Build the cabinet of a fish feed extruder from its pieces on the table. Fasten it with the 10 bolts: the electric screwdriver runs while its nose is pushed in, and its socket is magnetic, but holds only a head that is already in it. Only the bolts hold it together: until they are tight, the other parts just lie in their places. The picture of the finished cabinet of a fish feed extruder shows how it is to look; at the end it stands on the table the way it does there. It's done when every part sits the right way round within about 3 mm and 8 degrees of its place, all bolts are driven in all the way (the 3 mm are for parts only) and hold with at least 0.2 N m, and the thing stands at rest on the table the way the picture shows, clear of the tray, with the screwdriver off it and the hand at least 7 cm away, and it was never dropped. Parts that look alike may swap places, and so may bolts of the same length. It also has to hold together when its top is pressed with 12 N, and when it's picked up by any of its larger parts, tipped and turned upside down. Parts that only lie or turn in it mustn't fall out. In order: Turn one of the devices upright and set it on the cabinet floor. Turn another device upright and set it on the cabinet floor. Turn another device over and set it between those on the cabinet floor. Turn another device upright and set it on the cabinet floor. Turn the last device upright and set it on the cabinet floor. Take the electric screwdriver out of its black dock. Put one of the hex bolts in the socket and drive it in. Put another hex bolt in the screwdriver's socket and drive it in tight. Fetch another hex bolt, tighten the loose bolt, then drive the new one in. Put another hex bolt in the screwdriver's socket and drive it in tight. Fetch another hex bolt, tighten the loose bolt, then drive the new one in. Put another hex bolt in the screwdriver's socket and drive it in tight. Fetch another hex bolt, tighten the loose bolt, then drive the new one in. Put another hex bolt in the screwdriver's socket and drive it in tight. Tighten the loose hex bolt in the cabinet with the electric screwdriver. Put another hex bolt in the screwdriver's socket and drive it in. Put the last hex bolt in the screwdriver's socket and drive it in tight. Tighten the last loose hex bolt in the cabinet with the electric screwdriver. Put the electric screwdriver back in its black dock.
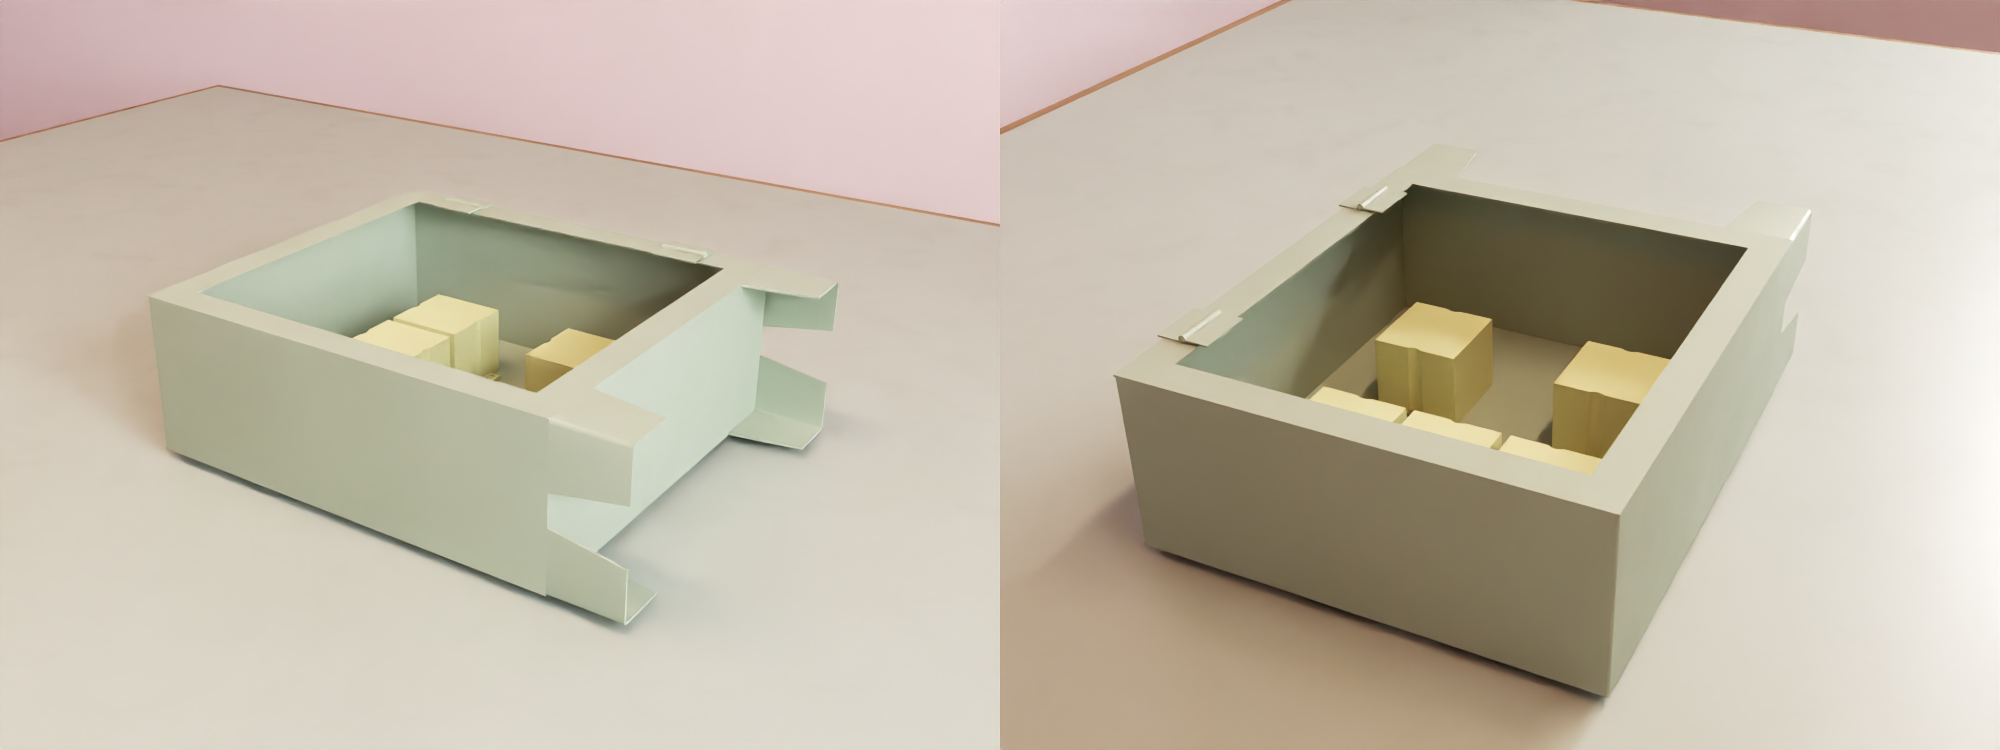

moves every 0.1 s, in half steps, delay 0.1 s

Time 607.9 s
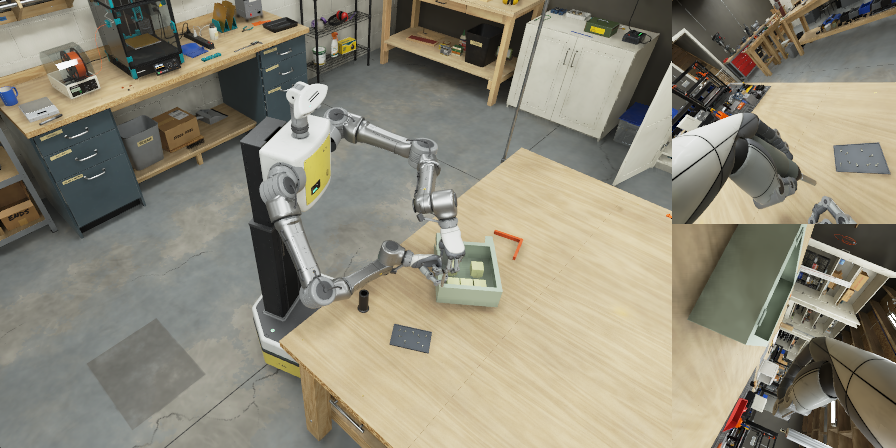C543 R597838544554527420583494555000t519546622i520555623m507549569r489546561e479820517 L590805534500600509471492595022t515470633i526431635m507431634r489454561e579762643

Lt493465485
Lt493465485
Lt493465485
Lt493465485
Lt493465485
Lt493465485
Lt493465485
Lt493465485
Lt493465485
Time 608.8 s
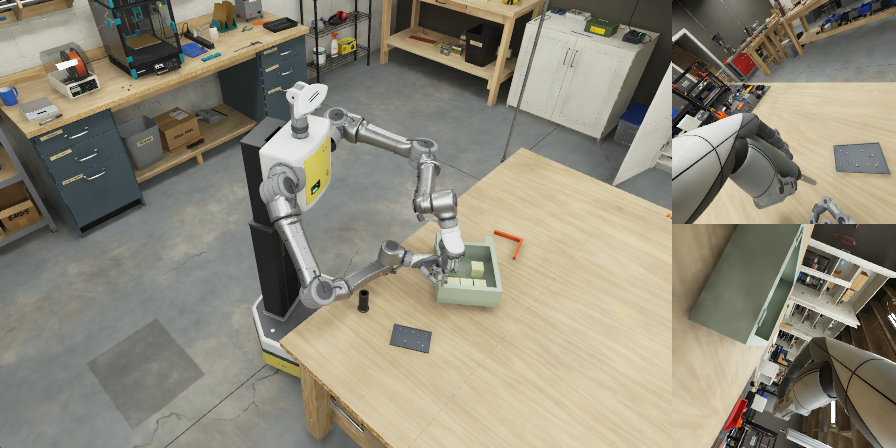C543 R597838544554527420583494555000t519546622i520555623m507549569r489546561e479820517 L590805534500600509471492595022t515470633i526431635m507431634r489454561e579762643

Lt493465485
Lt493465485
Lt493465485
Lt493465485
Lt493465485
Lt493465485
Lt493465485
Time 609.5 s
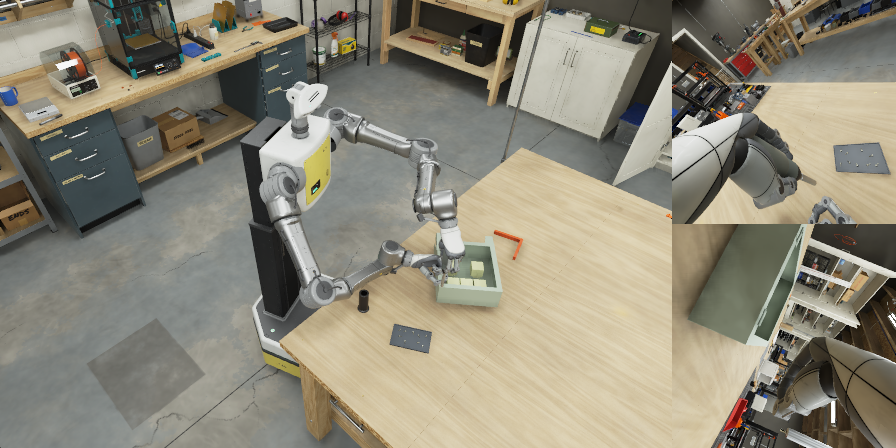C543 R597838544554527420583494555000t519546622i520555623m507549569r489546561e479820517 L590805534500600509471492595022t515470633i526431635m507431634r489454561e579762643

Lt493465485
Lt493465485
Lt493465485
Lt493465485
Lt493465485
Lt493465485
Lt493465485
Lt493465485
Lt493465485
Lt493465485
Lt493465485
Lt493465485
Lt493465485
Lt493465485
Lt493465485
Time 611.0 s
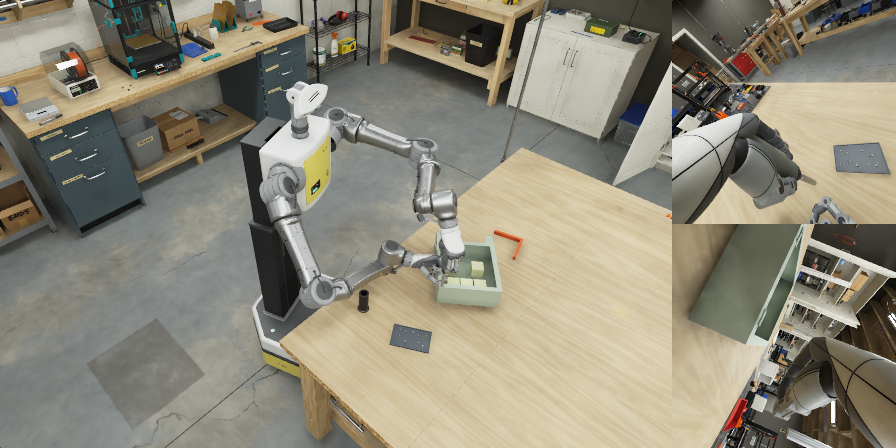C543 R597838544554527420583494555000t519546622i520555623m507549569r489546561e479820517 L590805534500600509471492595022t515470633i526431635m507431634r489454561e579762643

Lt493465485
Lt493465485
Lt493465485
Lt493465485
Lt493465485
Lt493465485
Lt493465485
Lt493465485
Lt493465485
Lt493465485
Lt493465485
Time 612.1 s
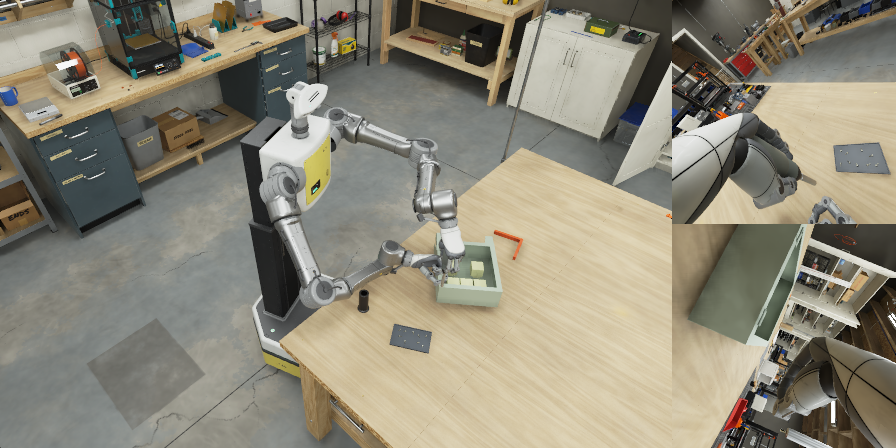C543 R597838544554527420583494555000t519546622i520555623m507549569r489546561e479820517 L590805534500600509471492595022t515470633i526431635m507431634r489454561e579762643

Lt493465485
Lt493465485
Lt493465485
Lt493465485
Lt493465485
Lt493465485
Lt493465485
Lt493465485
Lt493465485
Lt493465485
Lt493465485
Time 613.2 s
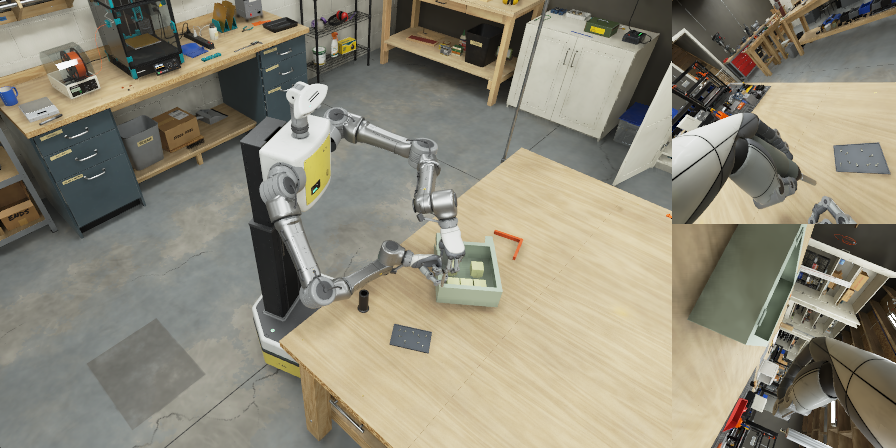C543 R597838544554527420583494555000t519546622i520555623m507549569r489546561e479820517 L590805534500600509471492595022t515470633i526431635m507431634r489454561e579762643

Lt493465485
Lt493465485
Lt493465485
Lt493465485
Lt493465485i498517493
Lt493465485
Lt493465485
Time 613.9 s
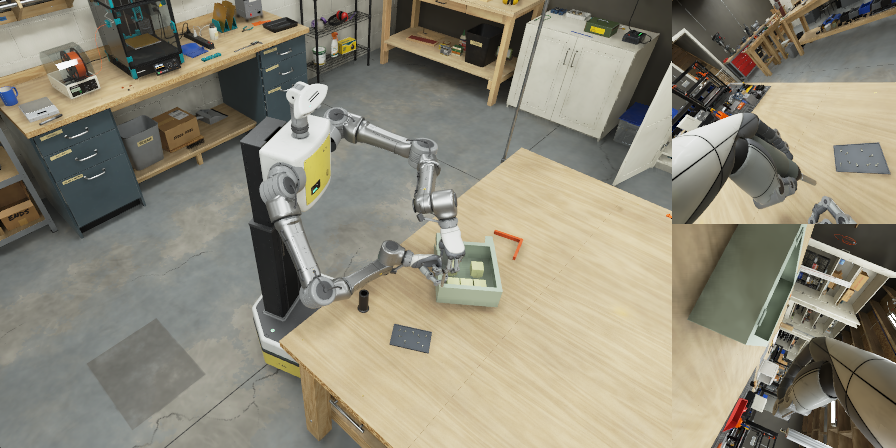C543 R597838544554527420583494555000t519546622i520555623m507549569r489546561e479820517 L590805534500600509471492595022t515470633i526432634m507431634r489454561e579762643

Lt493465485i497516494
Lt493465485
Lt493465485
Lt493465485
Lt493465485
Lt493465485
Lt493465485
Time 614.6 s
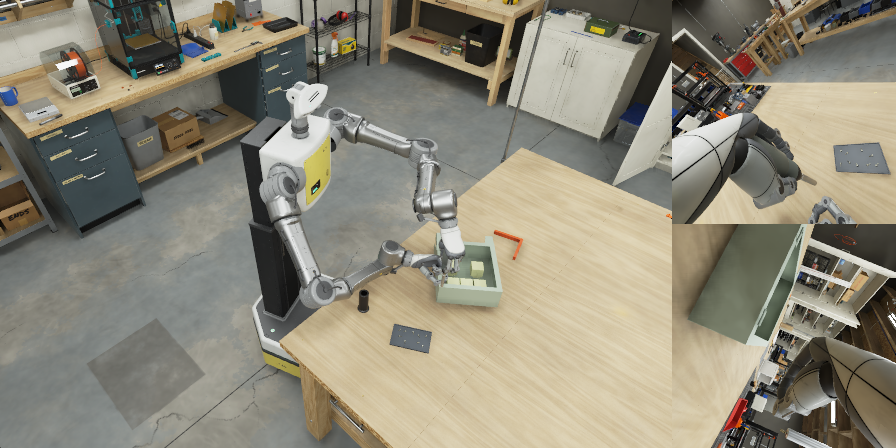C543 R597838544554527420583494555000t519546622i520555623m507549569r489546561e479820517 L590805534500600509471492595022t515470633i527432634m507431634r489454561e579762643

Lt493465485
Lt493465485
Lt493465485
Lt493465485
Lt493465485
Lt493465485
Lt493465485
Lt493465485
Lt493465485
Lt493465485
Lt493465485
Lt493465485
Lt493465485
Lt493465485
Lt493465485i496516494
Lt493465485
Lt493465485
Lt493465485
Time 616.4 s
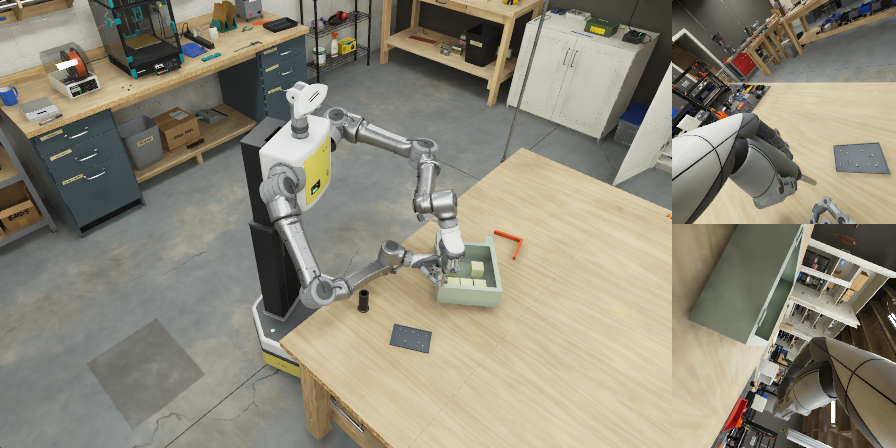C543 R597838544554527420583494555000t519546622i520555623m507549569r489546561e479820517 L590805534500600509471492595022t515470633i526432634m507431634r489454561e579762643

Lt493465485i498517493
Lt493465485
Lt493465485
Lt493465485
Lt493465485i496516494
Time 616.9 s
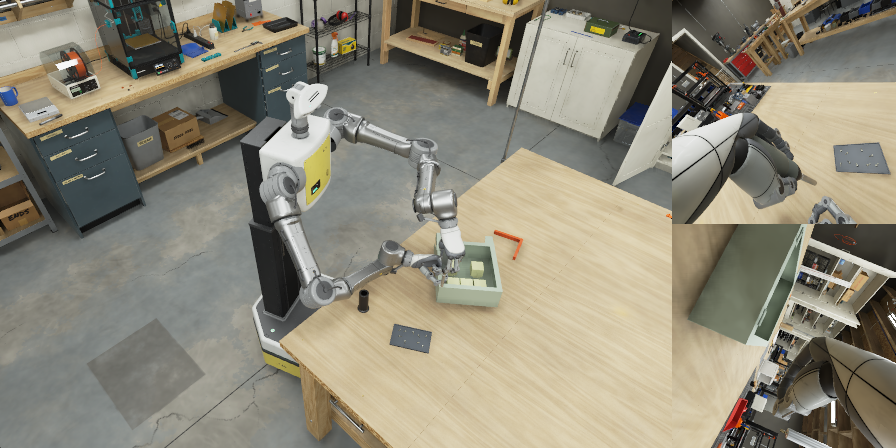C543 R597838544554527420583494555000t519546622i520555623m507549569r489546561e479820517 L590805534500600509471492595022t515470633i527432634m507431634r489454561e579762643

Lt493465485
Lt493465485
Lt493465485
Lt493465485i498517493
Lt493465485
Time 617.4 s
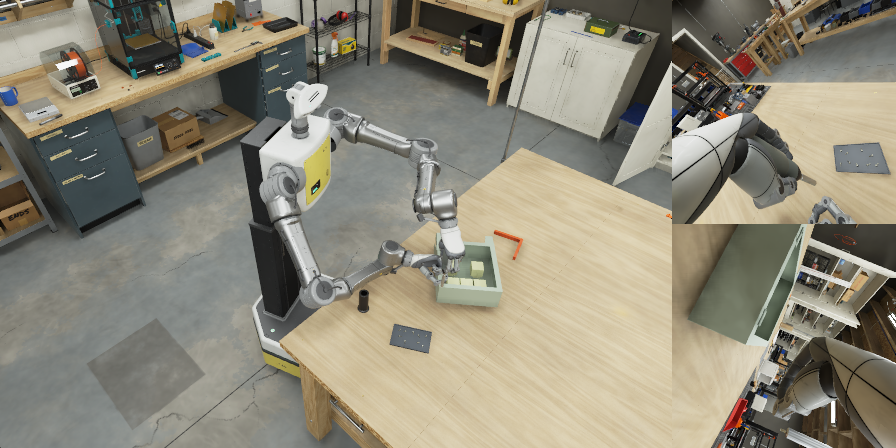C543 R597838544554527420583494555000t519546622i520555623m507549569r489546561e479820517 L590805534500600509471492595022t515470633i525431634m507431634r489454561e579762643

Lt493465485
Lt493465485
Lt493465485
Lt493465485
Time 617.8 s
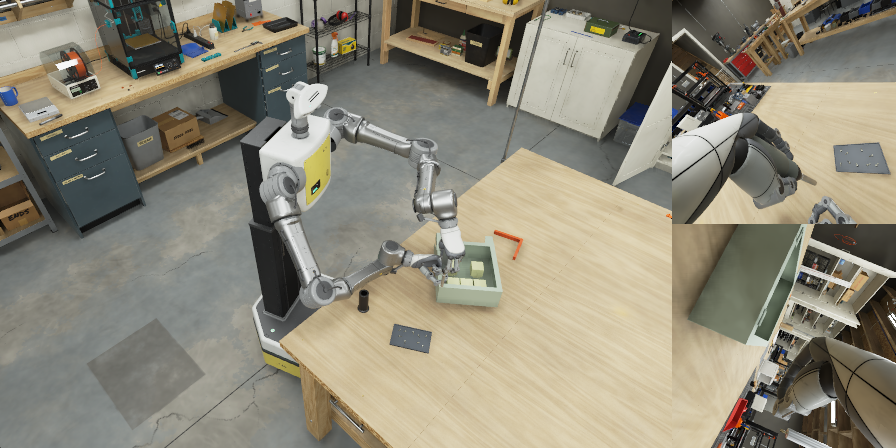C543 R597838544554527420583494555000t519546622i520555623m507549569r489546561e479820517 L590805534500600509471492595022t515470633i527432634m507431634r489454561e579762643

Lt493465485
Lt493465485
R500498502502500500500 L498492504t493465485
R498502496506502502500 L498484504t493465485
R497506486514506505500t500503499 L498470504t493465485
R493514474524512507500t500504499e496496496 L500452504t493465485
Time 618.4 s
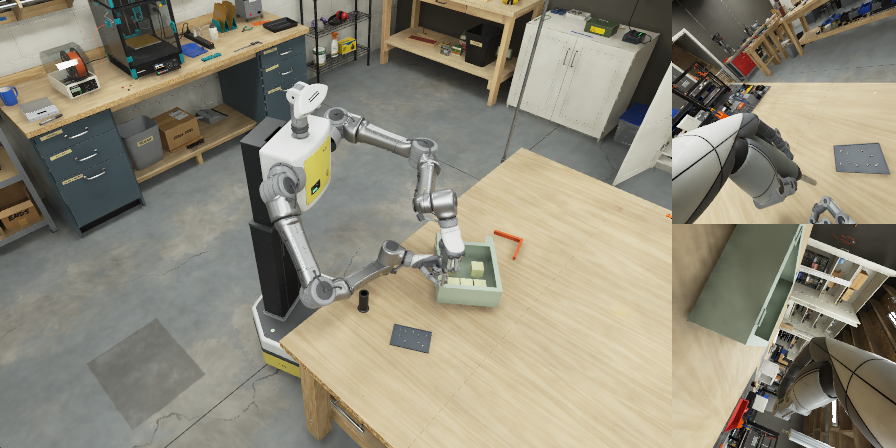C543 R597838543554529421584493554000t519546622i520555623m507549569r489546561e479820517 L590804534500600509471492595022t515470633i527432634m507431634r489454561e580762643

R491520464534516509500m500500501 L502440504t493465485
R488528451544522512500t500501499i500499500m499500502r500499503 L508436508500498500500t493465485
R486532443549526514500t500498500i500501501m499499507r500499506 L517448515500496500500t493465485
R484534443552528512500t499494500i499505501m500499510r500500507 L535472523500494500500t493465485
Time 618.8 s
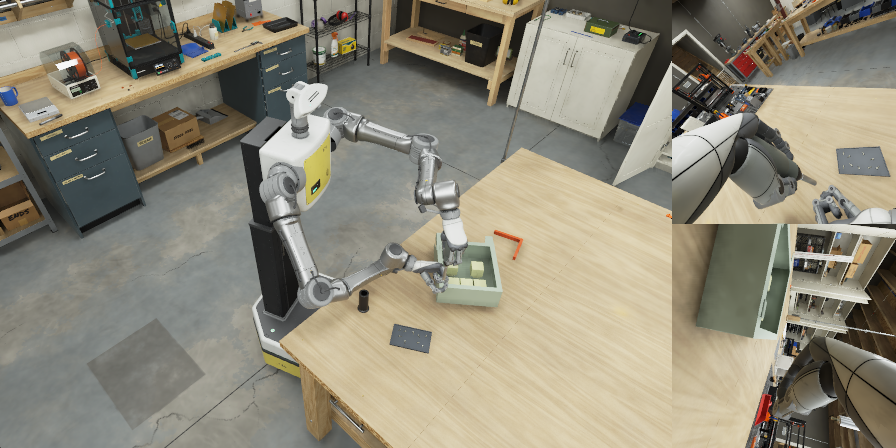C543 R596844535543550425590487543000t519546622i520556623m507548569r489545562e477820516 L591794534500600509470492595022t515470633i527432634m507431634r489454561e580756643

R482532447552530512500t500497500i500503500r500499506 L551502530500492500500t493465485
R478534451550532510500t499496500i499503500m500499504r500499504 L568528539500490500500t493465485
R478534453550532510500m500500502e490500494 L578544543500488500500t493465485
R478534457550534508500i500502500 L582552545498488500500t493465485
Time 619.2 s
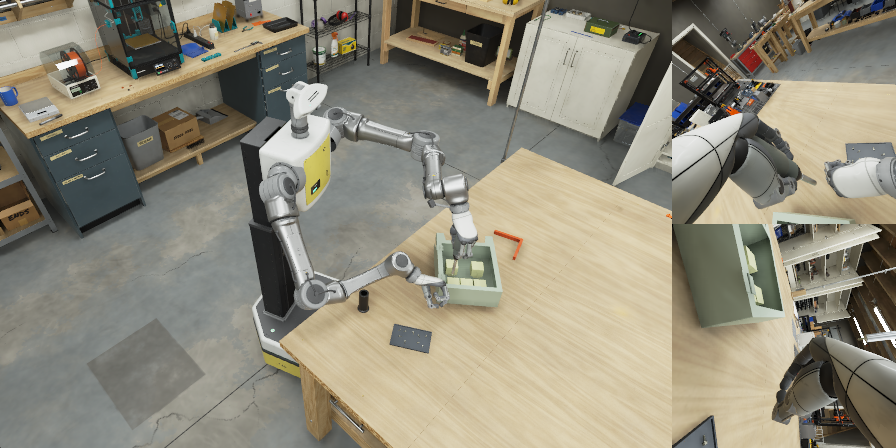C543 R591853523523578442597484517000t518542622i519560624m507547579r489544570e473821515 L601793539500600509465491593022t515470633i527432634m507431634r489454561e582756647

R476532461548536508500t500498500i500502500 L584552548498488500500t493465485
R473536467548538508500 L582552549500488498500t493465485e507526522
R473536469546536506500e492510508 L578552549500486498500t493465485
R473538473542536506500 L576554549500486498500t493465485
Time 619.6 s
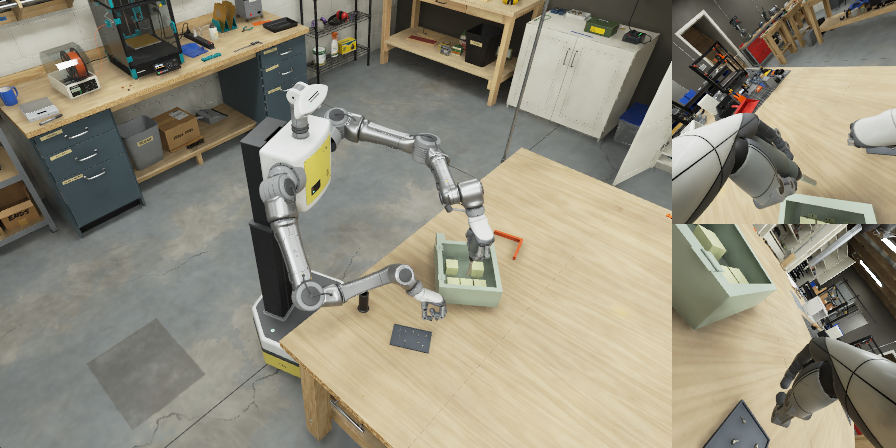C543 R586862516506595469599489487000t518539622i519562624m507547580r489544571e470823515 L619805548498600508457492590022t515470633i527432634m507431634r489454561e584762652

R477538477538532506500t500499500i500501500 L572554545498488498500t493465485
R481542485530526505500 L562564539498490500500t493465485
R486534489520520503500 L553564532500492500500t493465485
R492524496510512500500 L531568521500494498500t493465485
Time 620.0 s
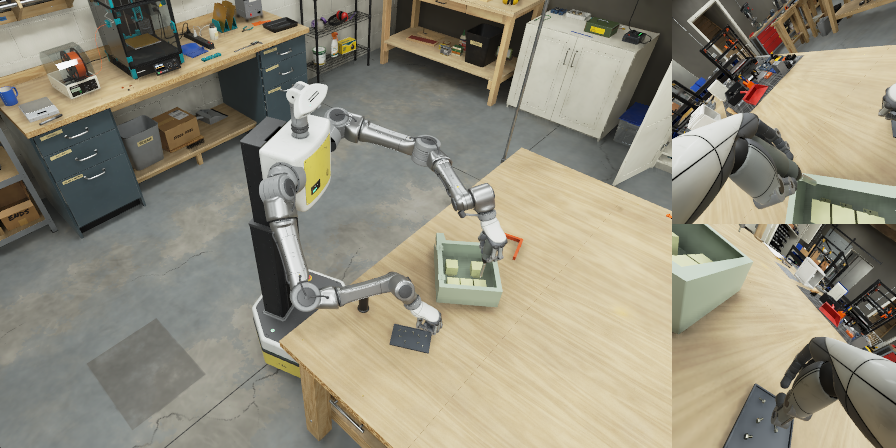C543 R580872511499600496593500464001t518538622i519563624m507547580r489544571e468825517 L634817556498600508450492586022t515470633i527432634m507432634r489454561e584767655

R496514498 L513566515t493465485
R498504502500500500500 L502560508t493465485
R498500502 L500548504t493465485
R498498502 L498534502t493465485
